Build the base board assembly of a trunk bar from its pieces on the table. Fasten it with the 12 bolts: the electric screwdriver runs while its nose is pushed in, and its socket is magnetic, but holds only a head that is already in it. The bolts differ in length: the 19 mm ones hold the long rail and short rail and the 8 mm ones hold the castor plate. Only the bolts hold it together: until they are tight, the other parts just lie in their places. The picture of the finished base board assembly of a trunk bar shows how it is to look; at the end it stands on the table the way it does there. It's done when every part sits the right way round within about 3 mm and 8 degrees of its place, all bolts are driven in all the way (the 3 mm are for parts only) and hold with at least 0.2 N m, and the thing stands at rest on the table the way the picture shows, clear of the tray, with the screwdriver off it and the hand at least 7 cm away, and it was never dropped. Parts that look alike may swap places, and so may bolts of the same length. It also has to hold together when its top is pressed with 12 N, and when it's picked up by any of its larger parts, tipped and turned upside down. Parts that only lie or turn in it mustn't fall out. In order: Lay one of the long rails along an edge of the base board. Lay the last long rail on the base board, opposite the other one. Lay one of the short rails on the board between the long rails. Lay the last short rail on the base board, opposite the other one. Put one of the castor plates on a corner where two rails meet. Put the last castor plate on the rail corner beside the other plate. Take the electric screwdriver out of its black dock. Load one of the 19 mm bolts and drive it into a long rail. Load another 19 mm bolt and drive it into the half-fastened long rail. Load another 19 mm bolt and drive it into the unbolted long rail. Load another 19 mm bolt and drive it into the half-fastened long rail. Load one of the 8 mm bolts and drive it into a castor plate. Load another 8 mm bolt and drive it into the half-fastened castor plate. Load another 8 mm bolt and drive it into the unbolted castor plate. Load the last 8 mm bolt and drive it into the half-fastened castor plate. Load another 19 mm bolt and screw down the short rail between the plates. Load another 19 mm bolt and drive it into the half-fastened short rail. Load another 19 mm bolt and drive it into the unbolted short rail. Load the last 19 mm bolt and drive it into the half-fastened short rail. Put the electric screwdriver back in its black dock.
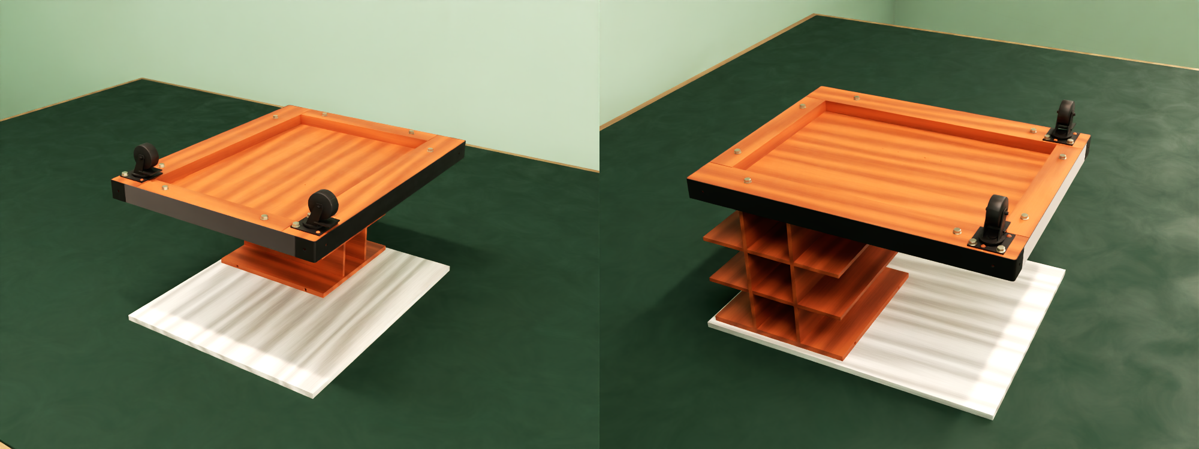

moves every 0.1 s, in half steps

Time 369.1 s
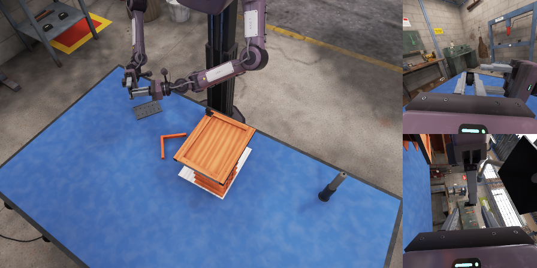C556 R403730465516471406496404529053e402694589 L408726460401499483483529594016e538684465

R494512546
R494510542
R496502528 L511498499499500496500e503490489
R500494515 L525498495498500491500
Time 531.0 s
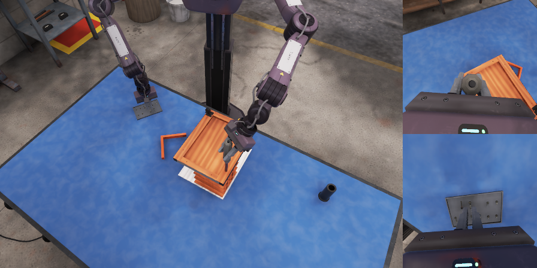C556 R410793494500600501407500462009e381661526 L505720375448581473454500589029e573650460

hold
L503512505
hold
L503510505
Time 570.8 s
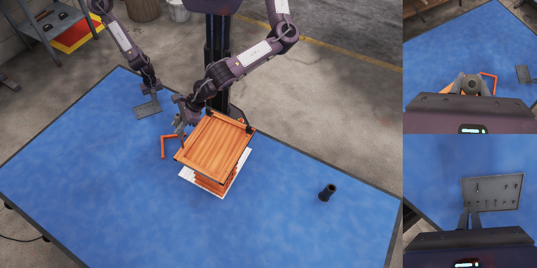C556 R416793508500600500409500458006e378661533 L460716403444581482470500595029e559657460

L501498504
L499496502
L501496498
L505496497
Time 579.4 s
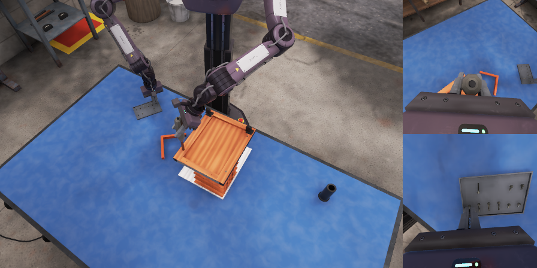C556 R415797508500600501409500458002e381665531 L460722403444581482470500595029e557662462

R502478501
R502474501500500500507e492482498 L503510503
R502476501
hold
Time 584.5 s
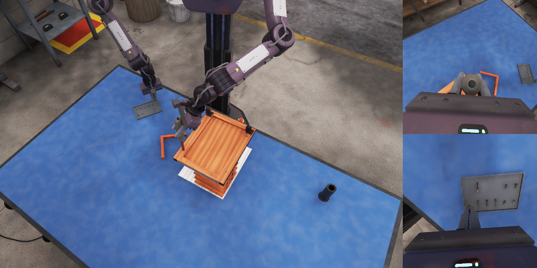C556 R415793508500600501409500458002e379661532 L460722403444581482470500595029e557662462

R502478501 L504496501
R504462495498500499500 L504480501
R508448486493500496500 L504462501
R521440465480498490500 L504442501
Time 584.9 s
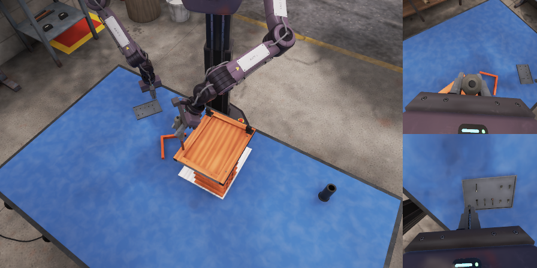C556 R416785506502600498409501458002e375656535 L460718402444581482470500595029e557660461

R536440438464498481500 L505438506
R543446421455498476500 L500440515
R544448411449498474500 L492444527
R545448405447498474500 L482452545
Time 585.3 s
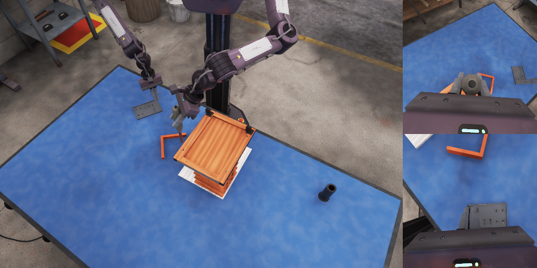C556 R424773490518593468410502457002e372651544 L459706405444581482470500595029e559657460

R545448405445498473500 L475460561
R546452403444498473500 L469472574499502502500
R548458404442498470500 L468484578
R550462404442498470500e531560461 L469500576
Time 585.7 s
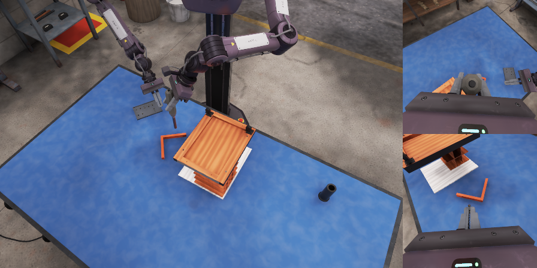C556 R434763468535567435411503454002e374656543 L452700420444580482470501595029e558659461

R550464402440498471500 L468512572
R550470404440500471500 L474518557
R550476411442500472500 L485522543
R546480424453500477500 L494526527
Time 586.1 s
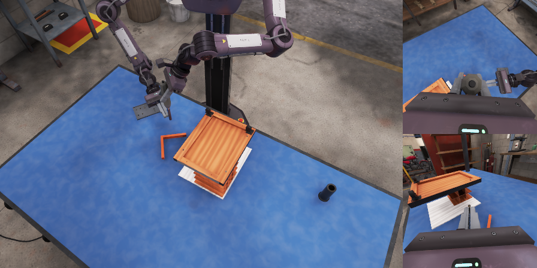C556 R444756447546524415412501453002e386674535 L446704432444581482470501595029e556663462

R537488440467500486500 L500528513
R528496454481502492500 L503524505
R522500467 L503518503
R514500481498500499500 L503510503
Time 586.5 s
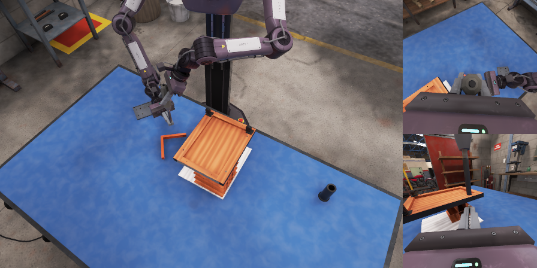C556 R450755436547507412412500453002e398685530 L445710433443581482470500596029e556666464

R507498492 L503504503
hold
L503498503
hold
hold
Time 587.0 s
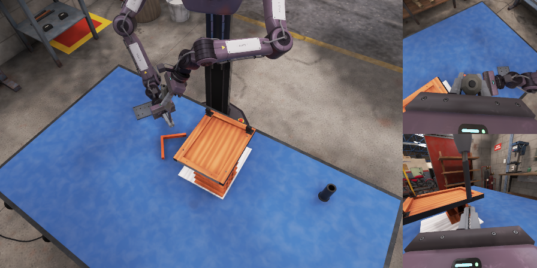C556 R450755435547507412412500453002e399685529 L446711434443581482470500596029e557666464

hold
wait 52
L503500503
L503508503
L505514506
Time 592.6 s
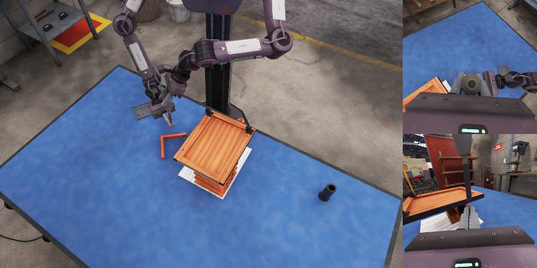C556 R450755435547507412412500453002e399685529 L446712434443581482470500596029e557667464

L505512506
L503506503
L503502503
L503500503
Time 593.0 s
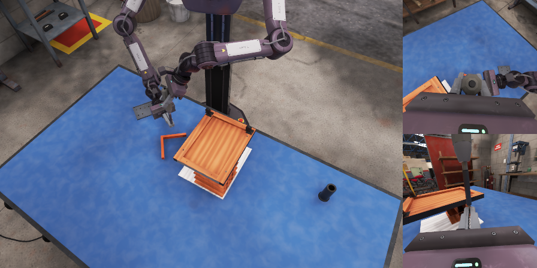C556 R450755435547507412412500453002e399685529 L446715434443581482470500596029e557668465

hold
L503498503
hold
L503498503
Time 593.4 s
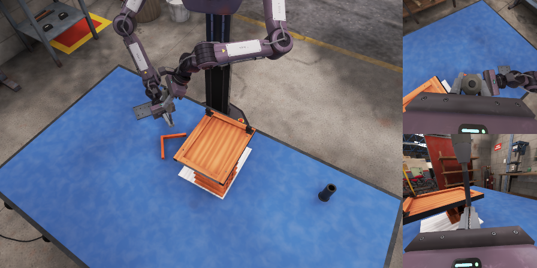C556 R450755435547507412412500453002e399685529 L446715434443581482470500596029e557668465

L501498502
L502498501
hold
hold
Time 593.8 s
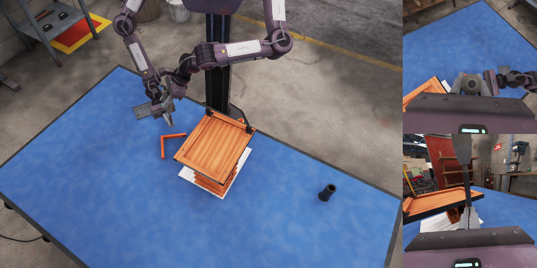C556 R450755435547507412412500453002e399685529 L446715434443581482470500596029e557668465

L503496503
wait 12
L503498503
L503502503
L503506503
L504508501
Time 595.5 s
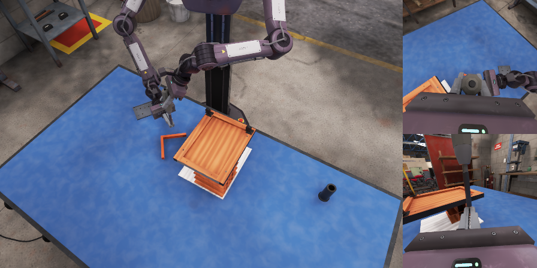C556 R450755435547507412412500453002e399685529 L446716434443581482470500595029e557668466

L504508501
hold
R504492501498500499507 L503506503
hold
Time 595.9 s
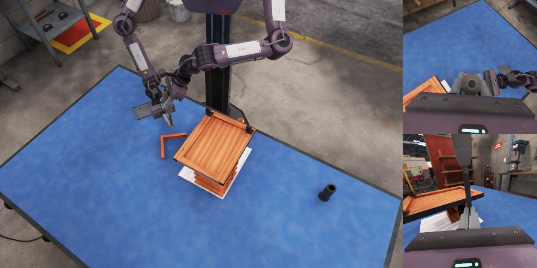C556 R450755435547508412412500453003e399685529 L446717434444581482470500595029e557669466

hold
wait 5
L503502503
L503498503
L503496503
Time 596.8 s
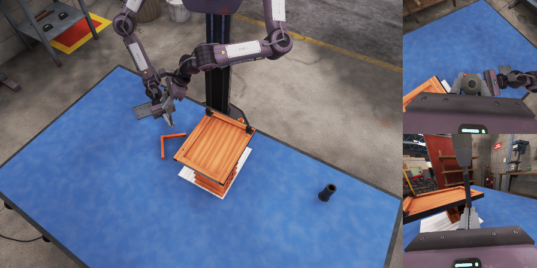C556 R450755435547508412412500453002e399685529 L446717434444581482470500595029e557669466

L503496505e499492496
hold
hold
hold
hold
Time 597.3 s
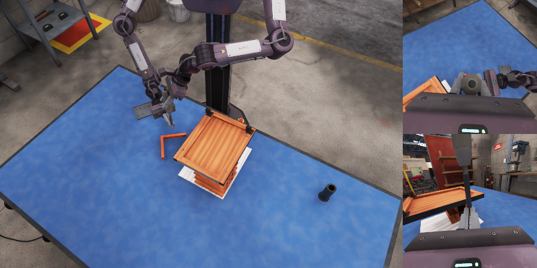C556 R450755435547507412412500453002e399685529 L446716434444581482470501595029e558668465

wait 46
R502498501500500500514
R502498501500500500507
hold
hold
R503496503
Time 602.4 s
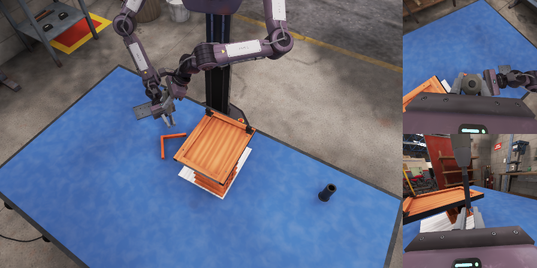C556 R451755434547507412412500453009e399685529 L446716434443581482470500595029e558668465

R497498511 L504496501
R491498522502500501500
R478502537511500505500
R462506551522502511500
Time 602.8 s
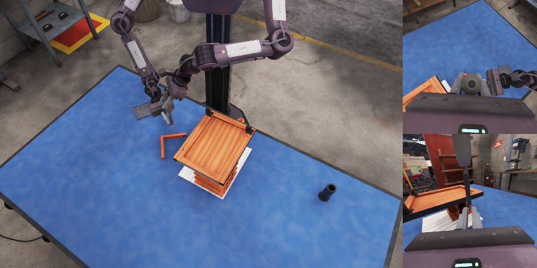C556 R448755439547511412412501453009e395682532 L446716434443581482470500596029e558668465

R447512559537504515500
R439520565550504521500
R434524568555504525500e433404522
R434528572557504526500
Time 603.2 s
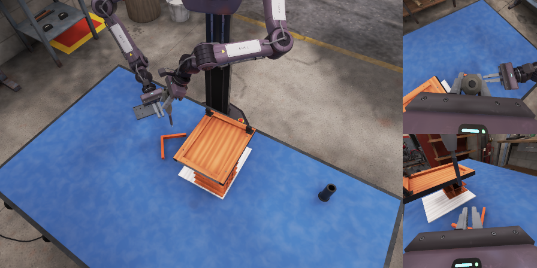C556 R434760453539546421410503457009e378664538 L446716434443581482470500596029e558668465

R434534572557504526500 L508486502
R434538574557504526500 L513474504
R434542574556504523500 L534460512
R434546574556504523500 L559452520
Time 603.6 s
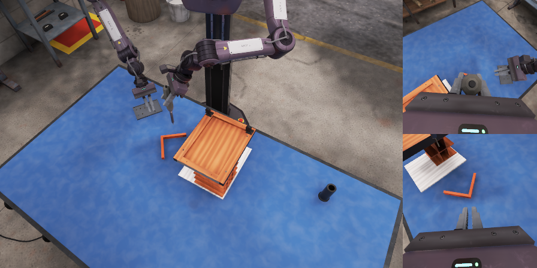C556 R419768469525581447408504461009e372652542 L449711435443581482470500595029e561666465

R434548572555504525500 L579450524
R436548568553504524500 L591454525
R439548565551506524500 L596468529
R442548562547506523500e522518440 L600484530
